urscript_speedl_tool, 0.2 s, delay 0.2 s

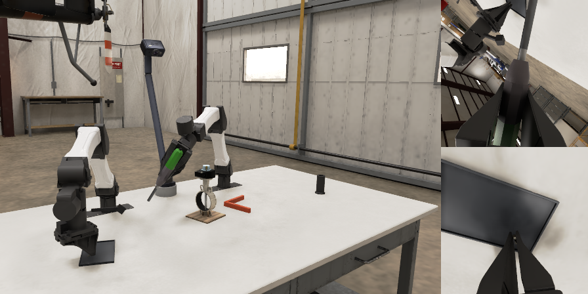R -365 487 990, -1 100 1, 72 1 -70, 6. L -185 307 1196, -27 35 -90, 85 53 -5, 30. Camera 511, 0 17 99, 100 -2 0

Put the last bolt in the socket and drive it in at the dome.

speedl(in_tool([0.003, 0.002, 0.022, 0.01, 0.01, 0.19]), a=5) # right
rq_move(245) # right
speedl(in_tool([0.000, 0.000, 0.000, 0.00, 0.00, 0.00]), a=5) # left
rq_move(186) # left
